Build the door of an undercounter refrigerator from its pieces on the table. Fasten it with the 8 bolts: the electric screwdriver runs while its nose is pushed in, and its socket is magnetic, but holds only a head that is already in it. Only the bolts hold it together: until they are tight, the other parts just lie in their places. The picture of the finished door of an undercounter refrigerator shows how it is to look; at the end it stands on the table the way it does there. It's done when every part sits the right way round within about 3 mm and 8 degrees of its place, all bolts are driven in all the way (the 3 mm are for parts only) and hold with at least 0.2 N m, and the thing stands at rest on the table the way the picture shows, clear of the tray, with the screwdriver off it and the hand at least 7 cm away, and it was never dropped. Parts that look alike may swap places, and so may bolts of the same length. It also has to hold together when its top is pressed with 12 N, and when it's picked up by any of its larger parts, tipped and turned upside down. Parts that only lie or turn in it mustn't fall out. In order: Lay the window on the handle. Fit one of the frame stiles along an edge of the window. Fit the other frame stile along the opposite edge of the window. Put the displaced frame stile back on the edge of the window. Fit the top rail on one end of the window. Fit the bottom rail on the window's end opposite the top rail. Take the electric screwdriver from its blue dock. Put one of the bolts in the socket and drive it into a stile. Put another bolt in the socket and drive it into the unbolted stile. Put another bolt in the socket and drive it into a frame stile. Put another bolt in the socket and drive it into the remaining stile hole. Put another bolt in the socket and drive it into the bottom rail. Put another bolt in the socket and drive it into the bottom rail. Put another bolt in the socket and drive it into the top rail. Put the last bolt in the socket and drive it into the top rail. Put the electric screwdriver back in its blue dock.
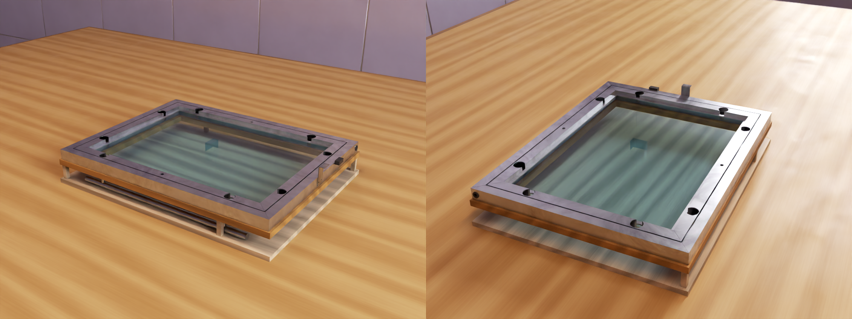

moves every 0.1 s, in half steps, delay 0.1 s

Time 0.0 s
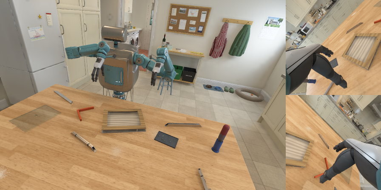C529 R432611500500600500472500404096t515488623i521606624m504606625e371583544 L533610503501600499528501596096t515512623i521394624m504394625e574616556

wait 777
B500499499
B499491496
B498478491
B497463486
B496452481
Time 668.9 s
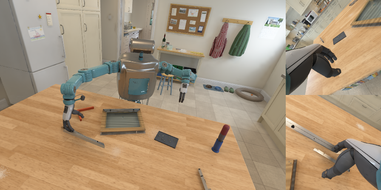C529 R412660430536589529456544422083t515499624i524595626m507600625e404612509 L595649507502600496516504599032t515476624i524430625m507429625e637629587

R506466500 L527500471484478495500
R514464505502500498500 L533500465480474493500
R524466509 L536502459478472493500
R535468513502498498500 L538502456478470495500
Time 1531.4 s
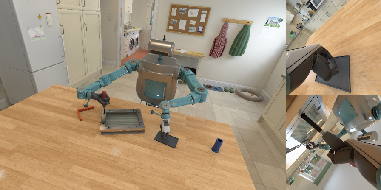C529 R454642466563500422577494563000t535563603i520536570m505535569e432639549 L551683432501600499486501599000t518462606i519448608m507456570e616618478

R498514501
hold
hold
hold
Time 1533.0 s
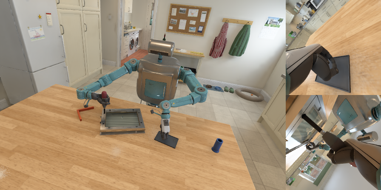C529 R453643466563500422577494563000t535563603i520536570m506535569e433639549 L551683432501600499486501599000t517462606i519448608m507456570e616618478

hold
hold
Rm500509489
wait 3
Rm501509489
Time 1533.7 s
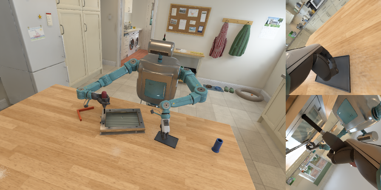C529 R453643466563500422577494563000t535563603i520536570m505535569e433639549 L551683432501600499486501599000t517462606i519448608m507456570e616618478

hold
hold
Ri503510485
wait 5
Ri502511486
hold
R498512501 L500498500
R499506503 L500492500
R501494502 L498484501499502498500
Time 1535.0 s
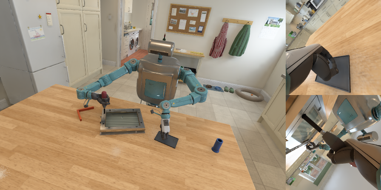C529 R453642466563500423577494563000t535562603i520536570m506535569e433639549 L551683432501600499486501599000t517462606i519448608m507456570e616618478

R501480502 L494476502497504497500
R506466500 L490472508494508494500
R515448499499502498500 L486470514492512490500
R527442499502504499500i501511486m500509490 L481474519489516487500
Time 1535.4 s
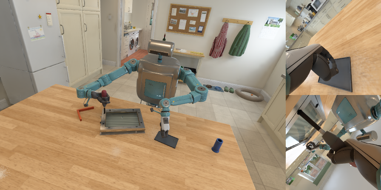C529 R454637466563499422577494563000t535562603i520536570m506535569e431638551 L549678433504600495490505599000t517462606i519448608m507456570e615615478

R540442498502506499500 L478480523485520482500e480478497
R556442495501508502500 L475482524482522481500
R569440490501510502500 L471482525482524479500
R579438489500510500500 L471482525482524479500
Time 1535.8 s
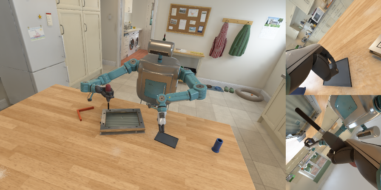C529 R464625464559499419580494559000t535562603i520536570m506535569e429638554 L545673437515597483506516598000t517462606i519448608m507456570e610611477

R584438491500510500500 L469482526482524481500
R585438495500510500500 L470484528482524481500
R585438495500510500500e506494487 L472486527482524479500
R583438494500510500500 L473486527482524479500
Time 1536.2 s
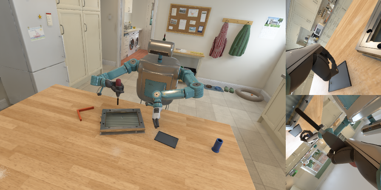C529 R481612462553499415585494553000t535562603i520536570m506535569e429637553 L539669442525591467527527593000t517462606i519448608m507456570e604609477

R580436492502510499500m500510490 L473484527482524479500
R581434494503512501500 L473484527482524481500
R582436498501512502500 L475482526482524481500e468478505
R578440497500510500500 L475482526482524479500
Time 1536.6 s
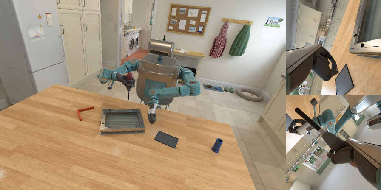C529 R498599461546499411589494546000t535563603i520536570m506535569e430630547 L534665446530581450547533582000t517462606i519449608m507456570e597605478

R568448495500508500500 L474484528482524479500
R552460492500506500500 L472484527482522481500
R536472493500504500500 L472484527482522481500
R519484495 L473482527482524479500
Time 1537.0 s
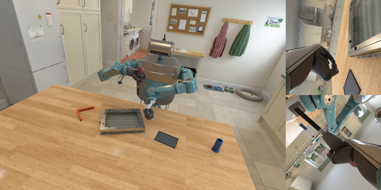C529 R511589460541499409591494541000t535563603i520536570m506535569e432622541 L529661451531569435565535568000t517462606i519449608m507456570e590601480

L476484528482524479500
R502498499i502511486 L477484525482524481500
L477484525482524481500e483492506
L475484526482524479500e488504502
